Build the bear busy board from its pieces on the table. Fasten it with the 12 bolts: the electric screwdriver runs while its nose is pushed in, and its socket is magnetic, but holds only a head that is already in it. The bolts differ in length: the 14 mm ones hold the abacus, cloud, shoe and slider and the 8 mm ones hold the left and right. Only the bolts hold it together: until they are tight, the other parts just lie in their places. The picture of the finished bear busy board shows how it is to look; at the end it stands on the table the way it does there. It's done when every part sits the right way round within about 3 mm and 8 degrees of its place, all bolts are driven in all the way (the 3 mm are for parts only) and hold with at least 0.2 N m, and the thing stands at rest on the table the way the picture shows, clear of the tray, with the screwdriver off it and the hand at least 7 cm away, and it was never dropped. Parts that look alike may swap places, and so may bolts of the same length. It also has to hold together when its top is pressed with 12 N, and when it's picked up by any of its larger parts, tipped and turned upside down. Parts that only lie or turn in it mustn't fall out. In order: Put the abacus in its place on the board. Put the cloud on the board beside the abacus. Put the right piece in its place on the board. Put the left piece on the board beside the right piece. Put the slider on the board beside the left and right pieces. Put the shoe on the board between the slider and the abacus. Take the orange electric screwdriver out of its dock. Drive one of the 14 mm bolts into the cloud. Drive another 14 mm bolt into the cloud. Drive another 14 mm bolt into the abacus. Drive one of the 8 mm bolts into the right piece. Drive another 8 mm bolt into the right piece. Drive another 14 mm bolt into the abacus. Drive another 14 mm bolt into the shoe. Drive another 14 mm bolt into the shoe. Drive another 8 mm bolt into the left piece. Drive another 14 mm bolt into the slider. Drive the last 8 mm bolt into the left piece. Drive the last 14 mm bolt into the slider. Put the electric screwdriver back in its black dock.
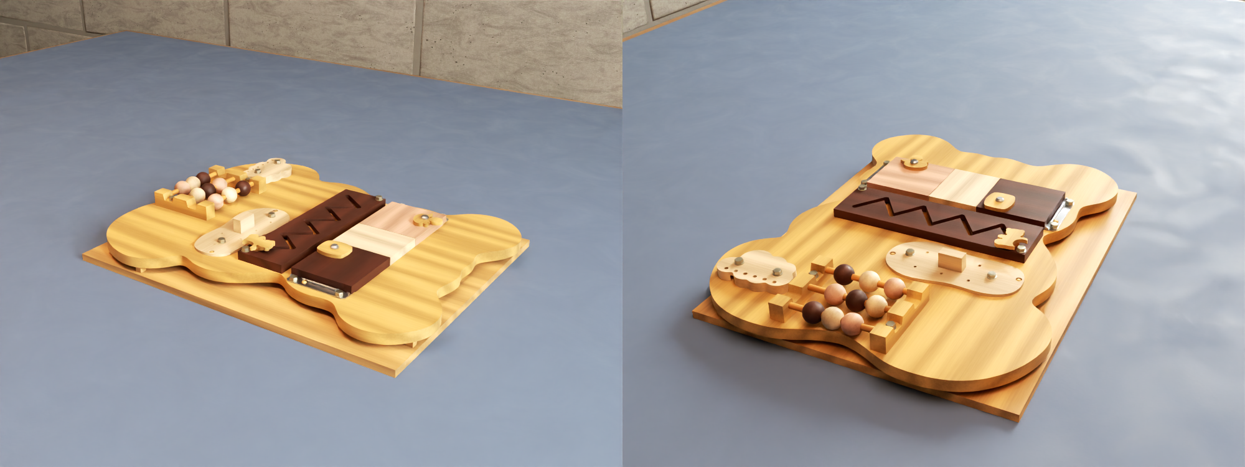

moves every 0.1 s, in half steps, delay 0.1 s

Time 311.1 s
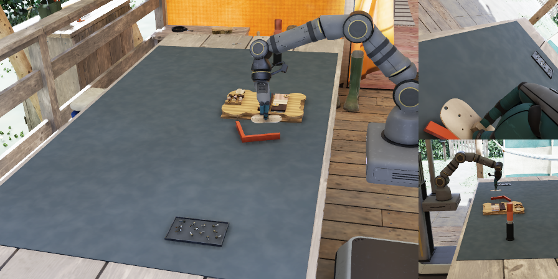C527 R540682652507599516482517403000t513531604i513548605m505537555e611610651

R492498556502542502500
R492498556502542502500
R492498556501540504500
R492500556501540504500
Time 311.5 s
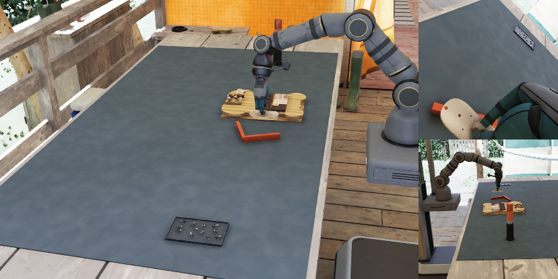C527 R539682662510598515458518411000t513531604i513548605m505537555e613609653

R495500554501540504500
R494500556501540504500
R492500556501540504500
R492500556501540504500
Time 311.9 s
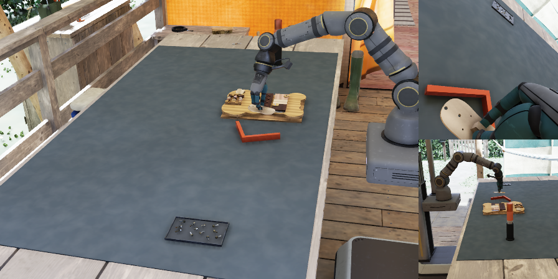C527 R538682672511599513436517425000t513531604i513548605m505537555e614609655

R492500556499540506500
R494500556499540506500
R495502554499540506500
R495502554499540506500
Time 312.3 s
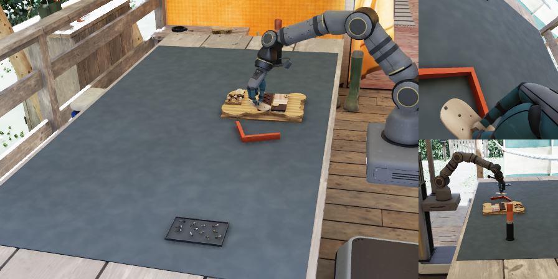C527 R537682682511599510419515443000t513531604i513548605m505537555e615609656

R495502554499540506500
R494502556499540506500
R495504554498540508500
R495506554496540507500
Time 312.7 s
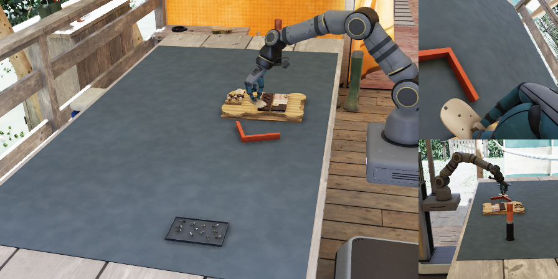C527 R536683692510599506407511466000t513531604i513548605m505537555e615610658

R497508553496540507500
R495512554496540507500
R495514554498540508500
R495514552498538508500
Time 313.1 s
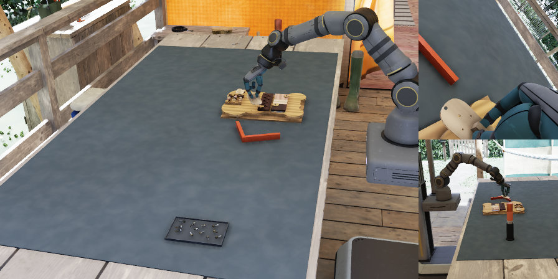C527 R535684701506600502401507490000t513531604i513548605m505537555e615611660

R498514549498536508500
R499516545498532508500
R498520536498528508500
R498526526499520506500
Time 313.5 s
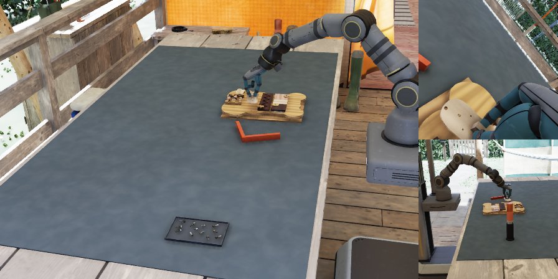C527 R534687710502600499401502513000t513531604i513548605m505537555e614613661

R498528518499514504500
R498526510
R499520504
R500512500
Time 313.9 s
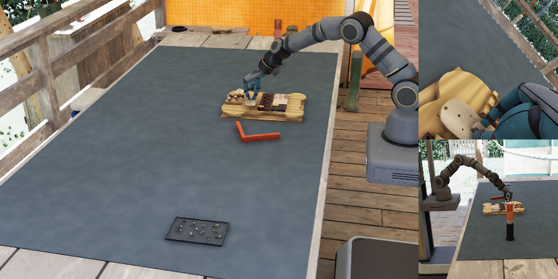C527 R534692714499600498403499523000t513531604i513548605m505537555e613615663

R500508500
hold
hold
hold
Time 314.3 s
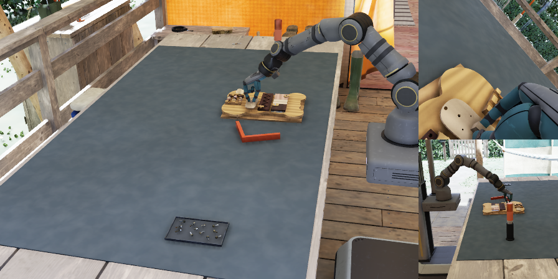C527 R534694714499600498403499523000t513531604i513548605m505537555e613615664

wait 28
R502504498500502500500
R502510498500504500500
R500512498
R500512500
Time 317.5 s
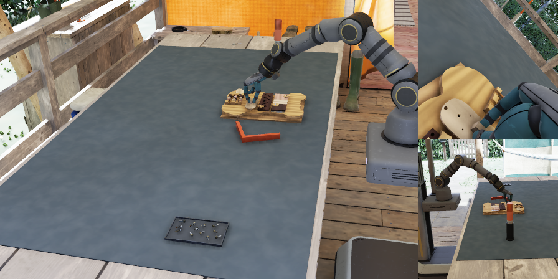C527 R534695714499600499403499525000t513531604i513548605m505537555e613615663

R500510500
hold
R500504500
hold
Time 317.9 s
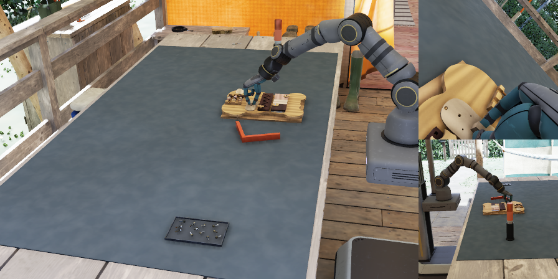C527 R534697714499600498403499525000t513531604i513548605m505537555e612616664

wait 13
Rt500504499i501495499
Rt500502500i500498500
Rt500499500i500501500
Rt500499500
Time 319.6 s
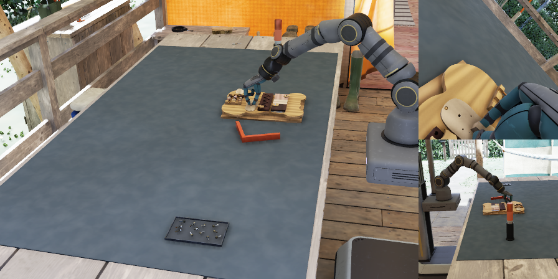C527 R534697714499600498403499525000t512531605i513548606m505537555e612616664

Rt500498500i500502500
R500498500i500502500
Rt500498500
hold
Rm500500502
Rm500501503
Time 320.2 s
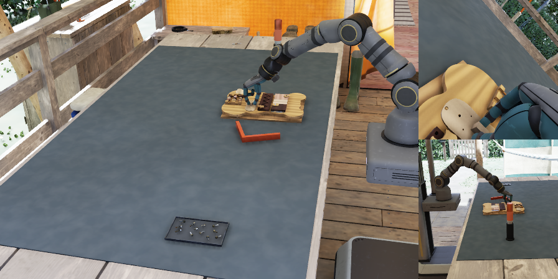C527 R534697714499600498403499525003t512528605i513551606m505537555e612616664

Rt500498500i499502500m500500504
Rm500501503
R500496500m500500502
R500488500t501496500i500503500m500500502e496498491
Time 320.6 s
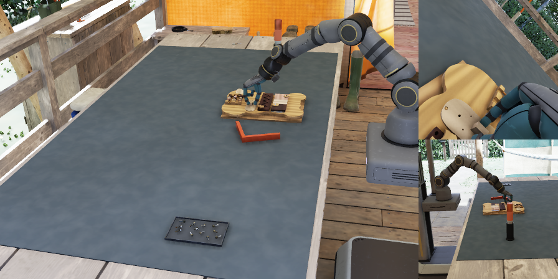C527 R534697714499600498403499525006t512527605i513552606m506537559e612616664

R502480502
R505468507m500500502
R512460513500498498500t500499500
R519454525
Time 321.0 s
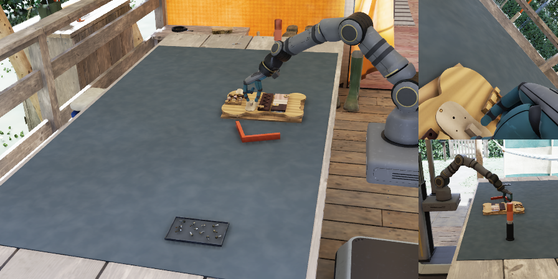C527 R534693715499600499403499525010t513523605i513555606m506537561e612615662

R524456530500496498500
R517470524
hold
hold
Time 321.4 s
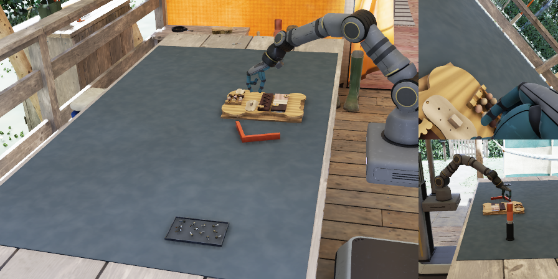C527 R538686719500600499403500523010t513523605i513555606m506537562e615613663

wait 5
R502498500
hold
hold
hold
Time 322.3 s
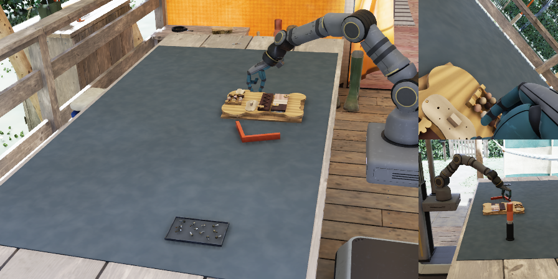C527 R538686719500600499403500523010t513523605i513555606m506537562e615613663

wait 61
R500496500
R500488500e498486500
R500474500e498472500
R500458500e498456500
R500446502e500446500
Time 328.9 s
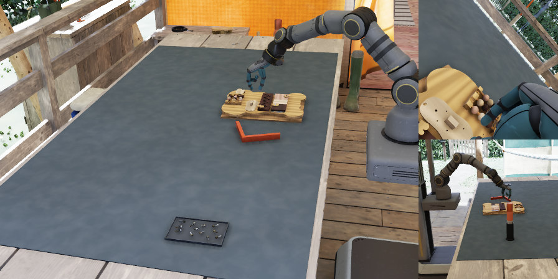C527 R538682719500600499403500523010t513523605i513555606m506537562e615611663

R500436500e500436500
R500428500e500426502
R500422500e500416502
R500418502e497408503
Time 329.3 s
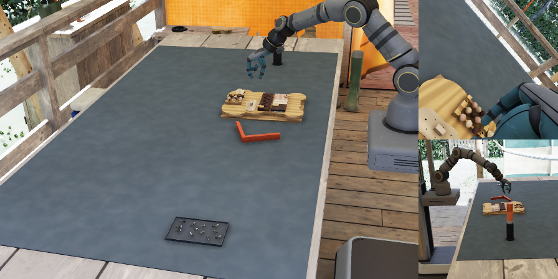C527 R538671719500600499403500523010t513523605i513555606m506537562e615601663

R500418502e493402503
R498420500e491398504
R498426500e489396506
R498436502e486398507
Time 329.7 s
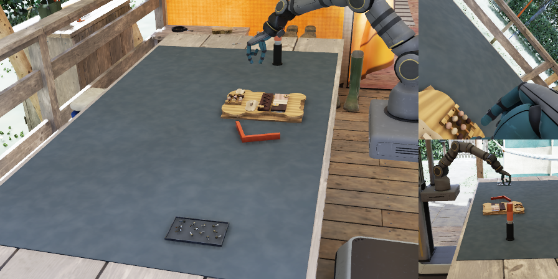C527 R538656719500600499403500523010t513523605i513555606m506537562e616589662

R500446502e484404509
R500460502e484414509
R500474502e484430509
Re486448509
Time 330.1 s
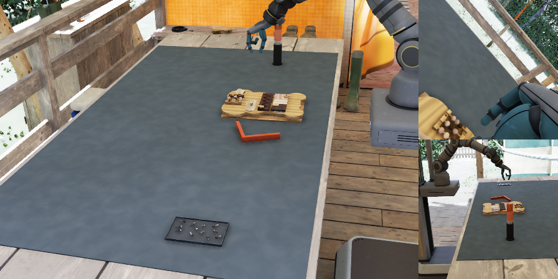C527 R538646719500600499403500523010t513523605i513555606m506537562e616579662

Re489464506
hold
R500500500
hold
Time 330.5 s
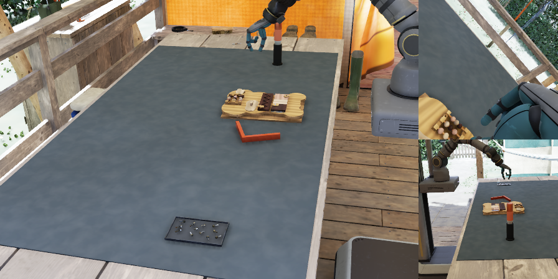C527 R538646719500600499403500523010t513523605i513555606m506537562e614573663

hold
hold
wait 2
B503497500
B510491500
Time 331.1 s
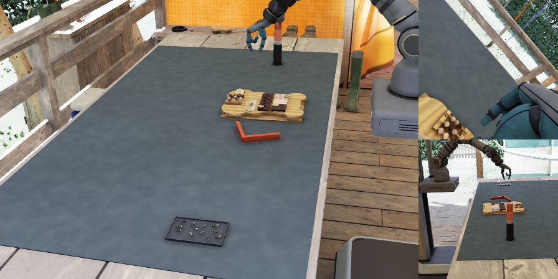C527 R538646719500600499403500523010t513523605i513555606m506537562e614573663

B520482500
B529474500
B537468500
B542463499
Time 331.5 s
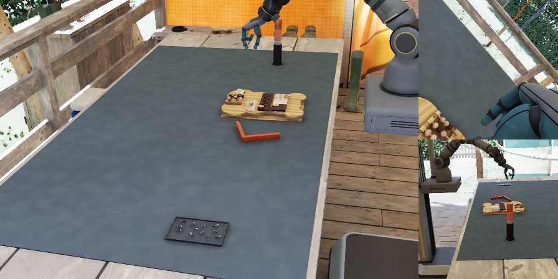C527 R532645727500600499403500523010t513523605i513555606m506537562e609573672

B546459499
B547458500
B547458500
B545460499
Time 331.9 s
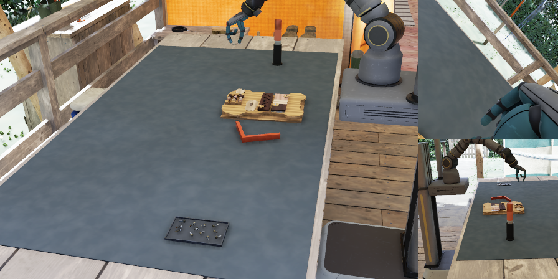C527 R518646749500600499403500523010t513523605i513555606m506537562e595573693

B541464499
B535470500
B527476500
B518484500
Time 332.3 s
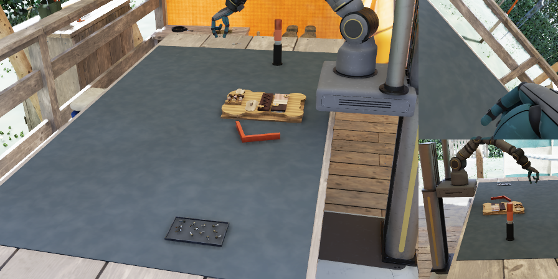C527 R505646770500600499403500523010t513523605i513555606m506537562e581573713

B508492500
hold
hold
hold
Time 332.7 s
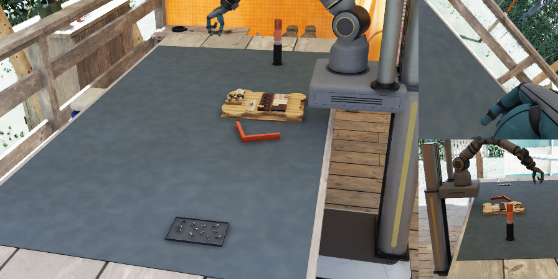C527 R501646775500600499403500523010t513523605i513555606m506537562e578573718

hold
hold
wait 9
Rt501500500i500501500m500499501
Rt519509499i500512501m499499509
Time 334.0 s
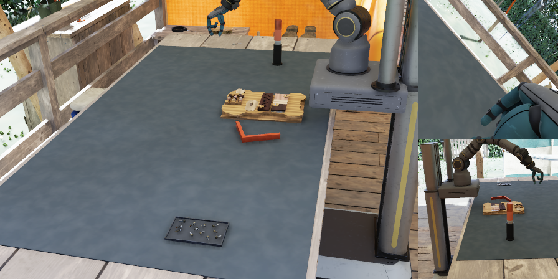C527 R502646775500600499403500523010t513523605i513555606m506537562e578573718

Rt537525490i500538495m498516533
Rt540540476i504555483m497557541
Rt522548465i507547479m498584517
Rt498543466i508528481m500575489
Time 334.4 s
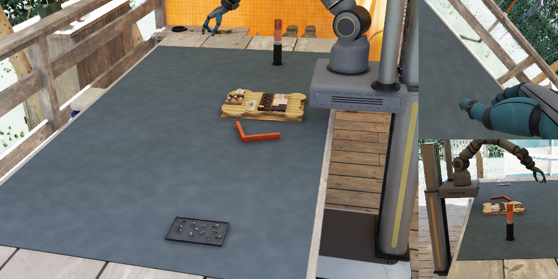C527 R502646775500600499403500523021t555552591i514601598m503570605e578573718

Rt493526478i506512489
Rm501512490
Rt494505497i502503497m501504496
Rt495502500
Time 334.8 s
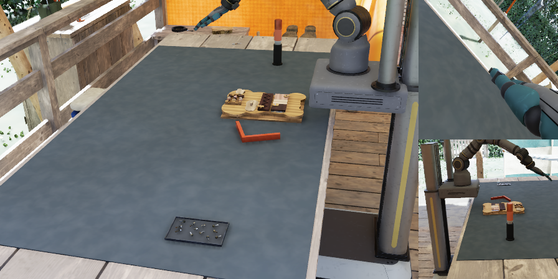C527 R502646775500600499403500523025t551585562i522619583m503627588e578573718

Rm500502498
hold
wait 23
R502500502
R519496525512500501500
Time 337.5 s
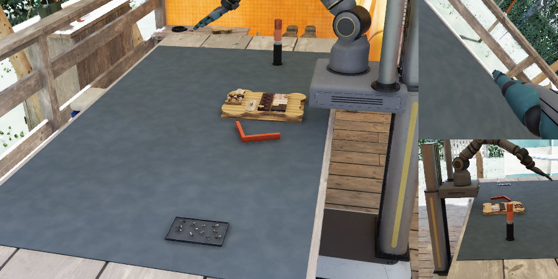C527 R502646775500600499403500523025t547587563i523621581m504629586e578573718

R543494556527502500500
R563492579539504500500
R569494586541504499500
R572496585544506497500
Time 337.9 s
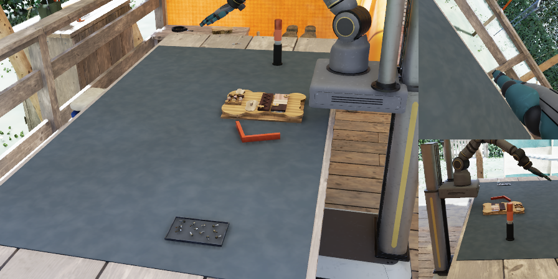C527 R509645785500599515403496524025t547587563i523621581m504629586e581571718

R572498585544508497500
R572502583542510497500
R572504583542512497500
R575512581540514494500
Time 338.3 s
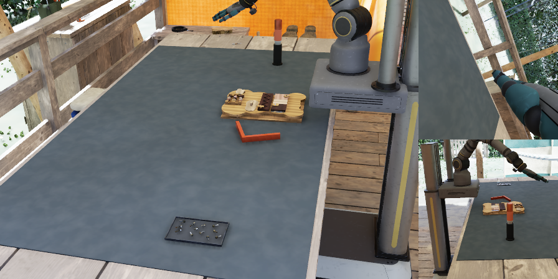C527 R523644801503591541404491527025t547587563i523621581m504629586e588568721

R575516579538518494500
R574520575537522491500
R570522572535524491500
R566526565531526488500e515528536
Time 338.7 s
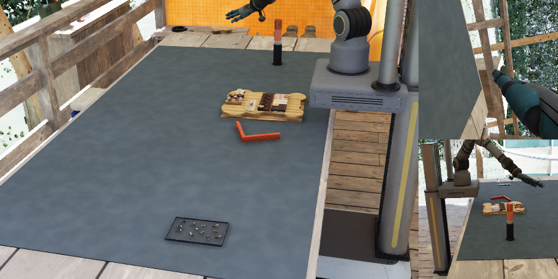C527 R537647816513579560407488536025t547587563i523621581m504629586e597569729

R560530562527530487500
R558532555524532485500
R555536551520534482500
R550536543517534479500
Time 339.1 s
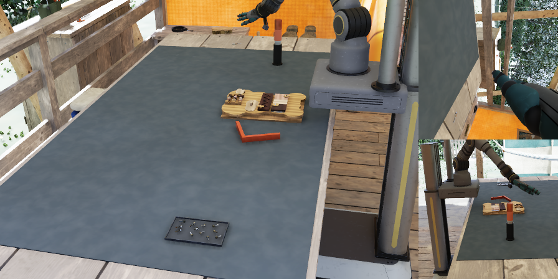C527 R549652827531566568414488550025t547587563i523621581m504629586e597575735

R547538541513534476500
R543538538509534475500
R539538537507534475500e466562525
R538538535503532474500
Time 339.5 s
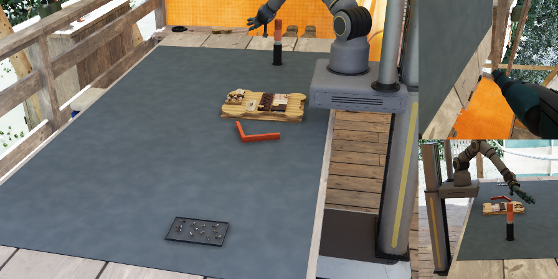C527 R558659835554555564426495567025t547587563i523621581m504629586e590583738

R538536531501530476500
R542534525500524480500
R545532520501516488500
R550528517501508494500
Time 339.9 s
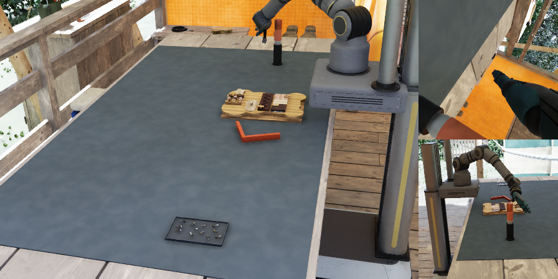C527 R566665840572546553439504579025t547587563i523621581m504629586e586594742

R550524515
R537516510
R520508504
hold
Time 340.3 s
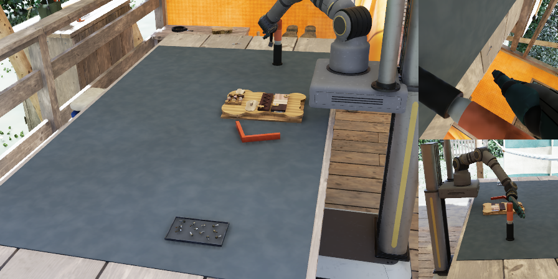C527 R574669842574544551441505581025t547587563i523621581m504629586e587597744

hold
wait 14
R502500500
R511508498
R522516494
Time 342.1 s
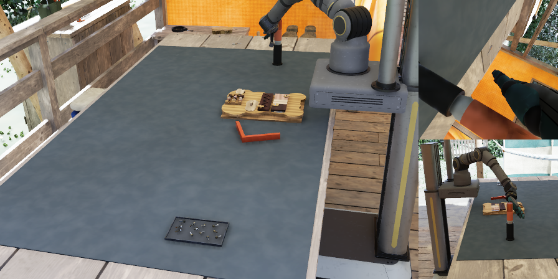C527 R575669842573544551441505580025t547587563i523621581m504629586e588597744

R530520494
R532520495500500498500
R528518496
R523514497
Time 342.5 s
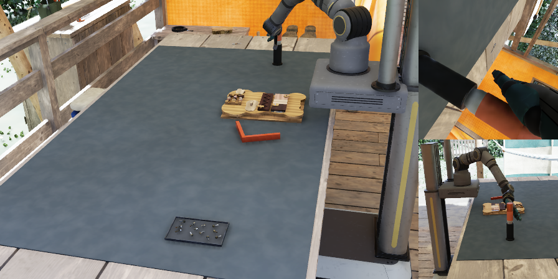C527 R579672842574544552441505580025t547587563i523621581m504629586e589597745

R516510499
R512506501
hold
R504502501
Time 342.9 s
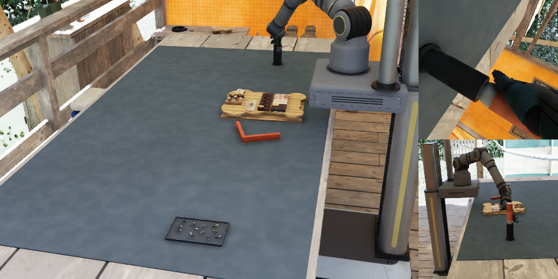C527 R583675841574543552441505580025t547587563i523621581m504629585e589597745

R502500500
hold
hold
hold
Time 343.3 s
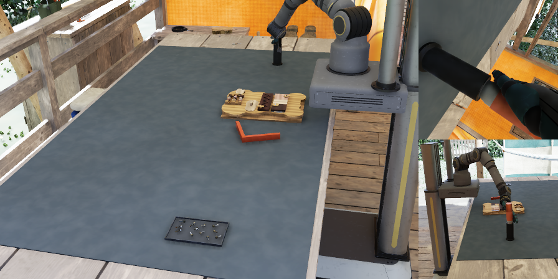C527 R583675841574543552441505580025t547587563i523621581m503629585e589597745

hold
Rm500499501
Ri500498501
Rt502499500i499488509m500495505
Rt504497502i498469513m500476514
Rt506496502i497456506m500459511
Rt505495504i498462498m501454502
